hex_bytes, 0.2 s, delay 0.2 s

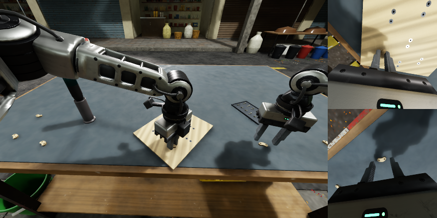R 341 328 268, 0 100 0, -93 0 37, 42. L 28 340 257, -1 100 0, 69 0 72, 13. Base. Camera 359, 0 61 80, 100 0 0

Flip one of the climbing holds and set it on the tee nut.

8047F28348008008009D3800800800800800800FFF800800800
